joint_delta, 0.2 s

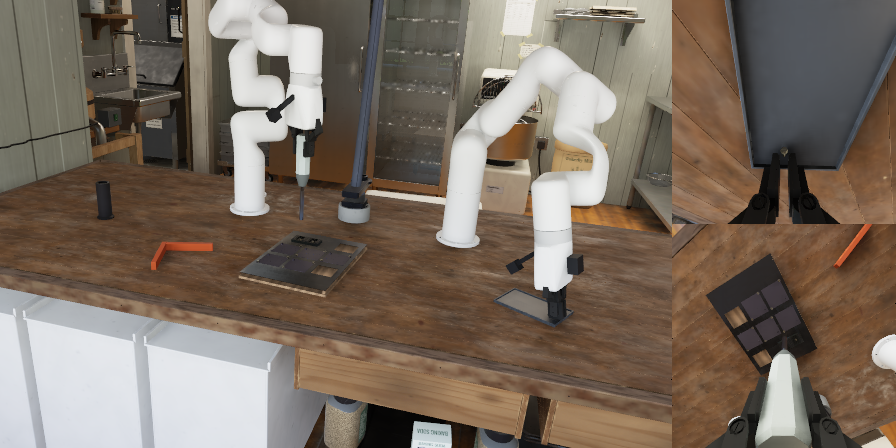R joints 40 -21 4 127 1 73 77, 327 -66 292, 1 1 -100, -55 -83 -1, 34. L joints 87 -34 -118 133 -71 38 -94, 461 570 32, 11 22 -97, -89 45 0, 8. Camera 1652 373 604, -91 -24 -35, -27 96 5

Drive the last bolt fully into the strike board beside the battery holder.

R500500500498500502500466 L504496494499494499504501
